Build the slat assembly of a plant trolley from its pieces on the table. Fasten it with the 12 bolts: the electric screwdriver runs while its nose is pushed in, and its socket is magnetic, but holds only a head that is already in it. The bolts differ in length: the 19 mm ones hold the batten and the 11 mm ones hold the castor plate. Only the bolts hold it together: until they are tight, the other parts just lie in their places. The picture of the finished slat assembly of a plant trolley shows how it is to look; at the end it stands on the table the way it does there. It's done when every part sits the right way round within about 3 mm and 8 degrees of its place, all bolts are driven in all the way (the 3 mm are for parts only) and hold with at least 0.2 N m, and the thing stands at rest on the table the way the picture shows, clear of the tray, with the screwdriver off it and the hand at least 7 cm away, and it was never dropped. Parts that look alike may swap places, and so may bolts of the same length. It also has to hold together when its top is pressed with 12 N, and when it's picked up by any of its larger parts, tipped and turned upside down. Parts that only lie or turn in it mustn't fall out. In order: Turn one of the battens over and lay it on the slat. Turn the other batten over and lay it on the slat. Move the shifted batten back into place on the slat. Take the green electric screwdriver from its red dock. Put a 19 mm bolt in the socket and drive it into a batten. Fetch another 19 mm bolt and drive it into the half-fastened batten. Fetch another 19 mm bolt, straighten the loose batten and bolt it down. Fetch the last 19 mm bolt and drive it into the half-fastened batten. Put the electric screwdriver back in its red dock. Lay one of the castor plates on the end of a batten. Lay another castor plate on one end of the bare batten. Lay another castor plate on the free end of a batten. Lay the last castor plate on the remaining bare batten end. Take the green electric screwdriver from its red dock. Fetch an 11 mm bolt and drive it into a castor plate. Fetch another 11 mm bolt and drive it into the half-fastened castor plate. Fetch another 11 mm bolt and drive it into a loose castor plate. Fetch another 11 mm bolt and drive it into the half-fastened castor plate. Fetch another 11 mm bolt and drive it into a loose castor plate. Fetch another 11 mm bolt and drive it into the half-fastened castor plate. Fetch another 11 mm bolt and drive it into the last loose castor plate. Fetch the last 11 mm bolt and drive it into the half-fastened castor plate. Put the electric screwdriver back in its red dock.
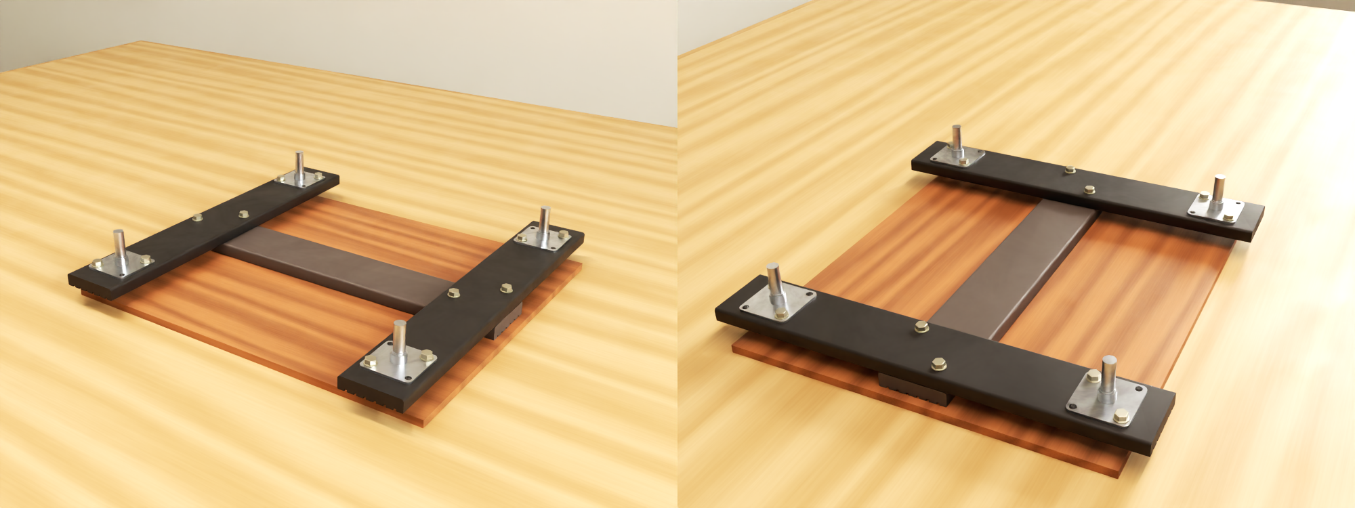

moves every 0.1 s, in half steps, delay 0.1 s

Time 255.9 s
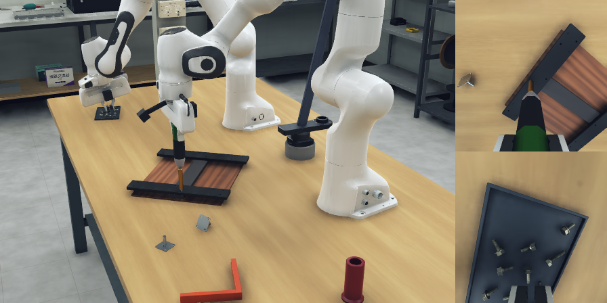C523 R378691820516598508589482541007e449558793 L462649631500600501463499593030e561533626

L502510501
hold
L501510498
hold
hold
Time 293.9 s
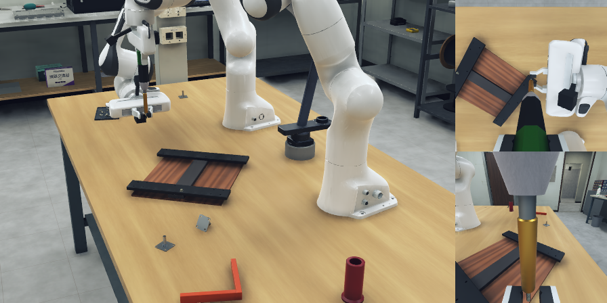C523 R431657701537513408407499462016e462547782 L431614701499600500462500593030e527548629

R486496534 L501484498
R478496556503502500500 L502484494
R470500574512508501500 L508492479
R466508586524514500500 L519508459
R463514594533520501500 L526522438
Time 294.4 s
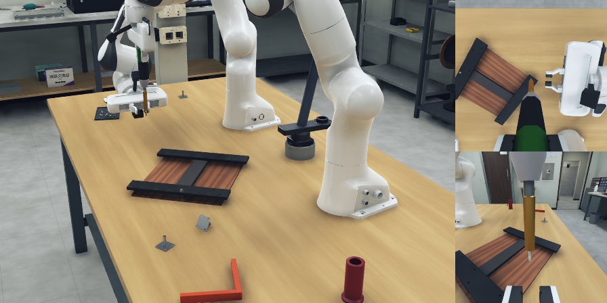C523 R427657712535516408406501465016e464545785 L432611699498600500462500593030e529547628

R462518600538522502500 L533530421
R460520602538524502500 L539532410
R459522603539526503500 L541534409
R459522603539528503500 L541534409
R458520602538528502500 L541536409
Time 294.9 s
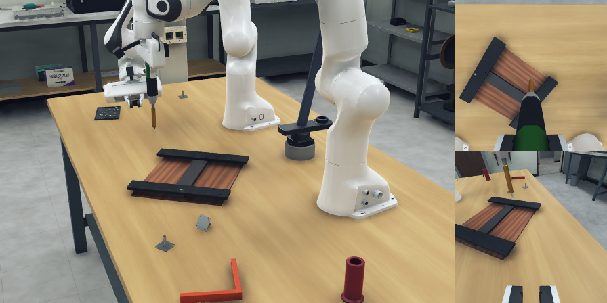C523 R417661739515546413401508487016e476539788 L441620678498600500463499593030e545538625

R460522602537526499494 L541536409
R460522602538526498500 L541534409
R459522603538526495500 L540532408
R462522603537524492500 L539534410
R464524604537524492500 L534538424
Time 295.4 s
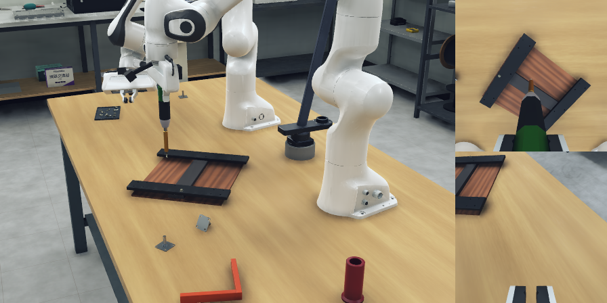C523 R406667767496573432402509515010e480537790 L452630654498600500463499593030e561533628

R462522603536524491500 L526542445
R460522602537524489500 L516540467
R460524602535524488503 L508530486
R462522600535524488503 L501516498
R462520603536524486503 L499506502
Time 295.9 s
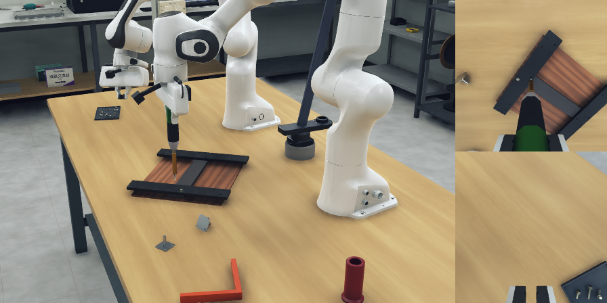C523 R396672795493591460409510540010e474539793 L458640640498600500462499593030e563533628

R462518603538524488495 L500500500
R461520605537524489500
R465526595535522492500e455530505
R471534580529518493500
R480544552519512497500
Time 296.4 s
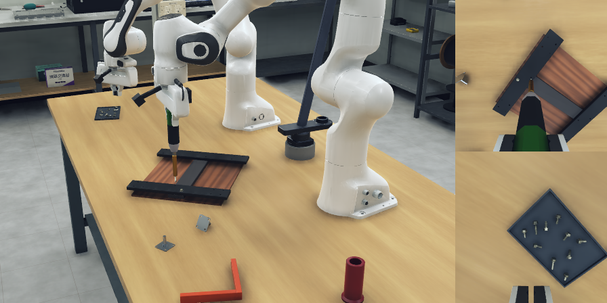C523 R386677822498600491421504561005e464546795 L458641640498600500462500593030e562533628

R490556522510506500500
R498558503
R500544500
R500524500
R500510497
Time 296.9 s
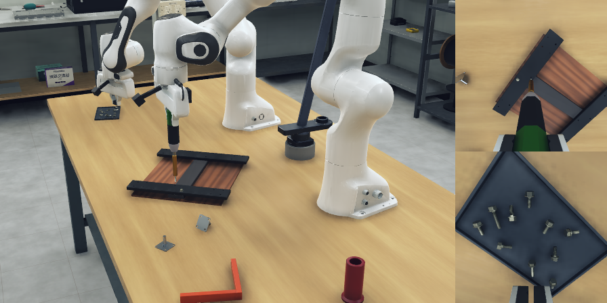C523 R384690829500600500425500566005e453554796 L458641640498600500462500593030e562533628

hold
hold
hold
hold
hold
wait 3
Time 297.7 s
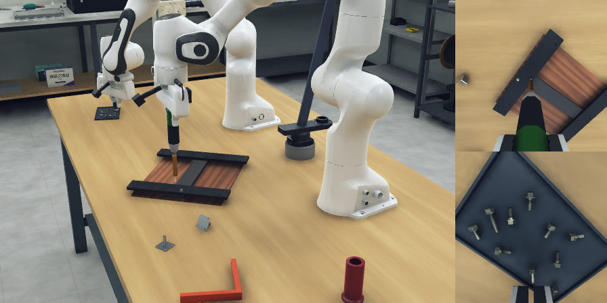C523 R384691829499600500425499566005e452555796 L458641640498600500462500593030e562533628

hold
hold
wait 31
L498500499
L497508498501500498500
L495514497
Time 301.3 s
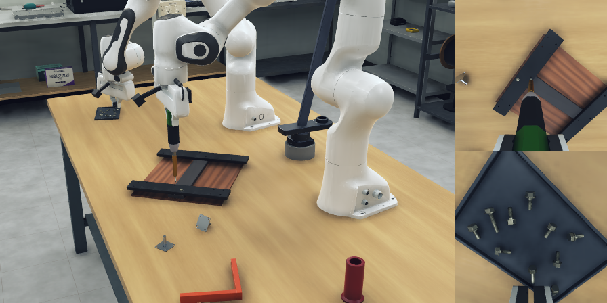C523 R384691829499600500425499566005e452555796 L458641640498600500462500593030e562533628

L497512498
hold
hold
hold
hold
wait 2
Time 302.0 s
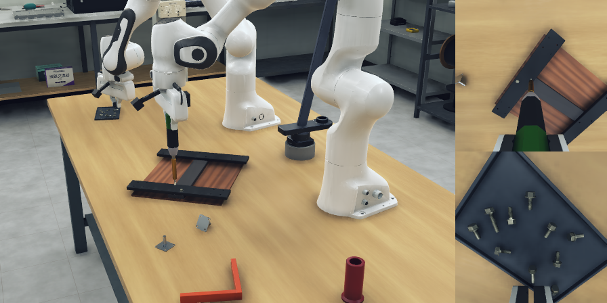C523 R384691829499600500425499566005e452555796 L457644640499600500462499593030e560533626

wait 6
L500500500
L500504500
L500510500
L500512500
L500512500
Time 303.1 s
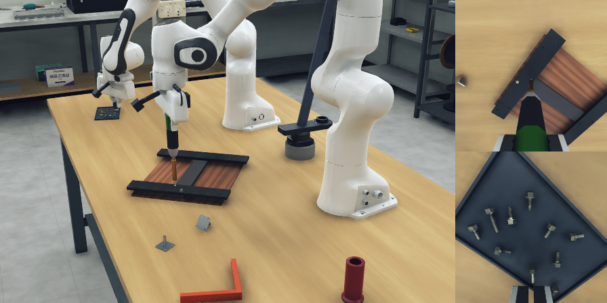C523 R384691829499600500425499566005e452555796 L457645640499600500462499593030e559534626

L500512500
L500512500
L500512500
L500512500
L501510498
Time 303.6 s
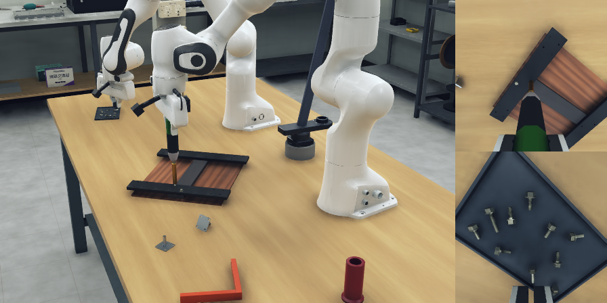C523 R384691829499600500425499566005e452555796 L457648640499600500462499593030e557534624

L501508498
L501510498
L502510501
L502510501
L503512500
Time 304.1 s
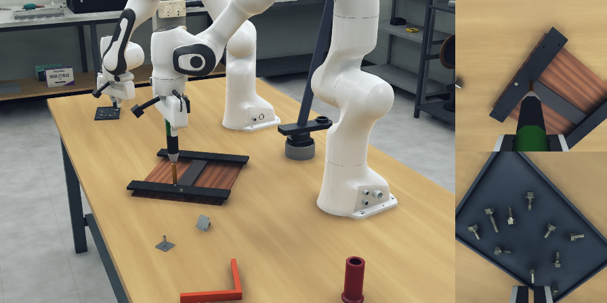C523 R384691829499600500425499566005e452555796 L457649640500600501462499593030e556534624

hold
hold
hold
hold
hold
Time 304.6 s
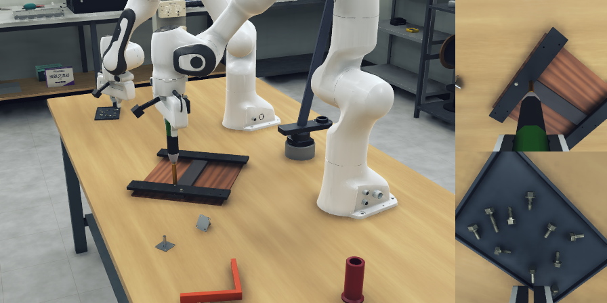C523 R384691829499600500425499566005e452555796 L457649640499600500462499593030e556534624

hold
L500512500
hold
L503510500
hold
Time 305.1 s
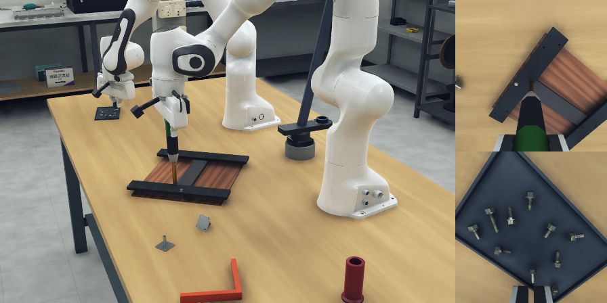C523 R384691829499600500425499566005e452555796 L457649640500600500462500593030e555534624

L503512500
hold
hold
hold
hold
